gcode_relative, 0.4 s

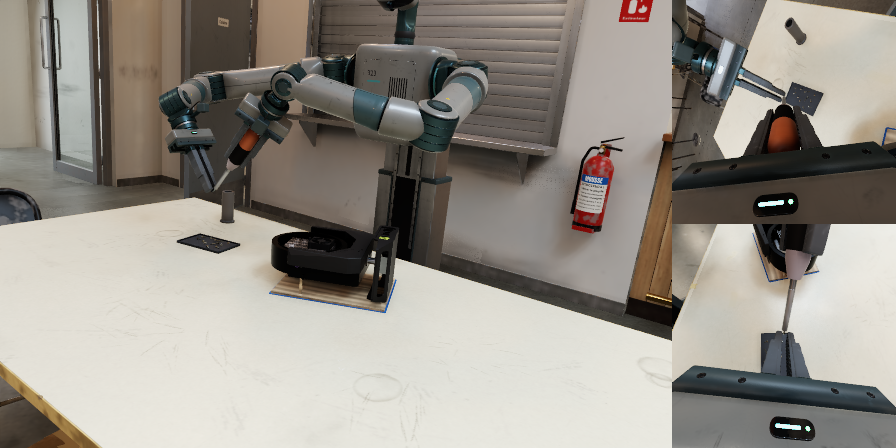R 646 -204 168, 0 60 -80, 100 0 0, 9. L 647 -104 263, -1 -65 -76, -61 61 -51, 35. Base. Camera 1597 917 475, -78 -57 -26, -60 79 8

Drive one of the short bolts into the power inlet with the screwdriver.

T1 G91 G1 X0.2 Y-2.8 Z3.6 A0.0 B0.0 C0.0 S9.4
T2 G91 G1 X0.0 Y0.0 Z0.0 A0.0 B0.0 C0.0 S25.4
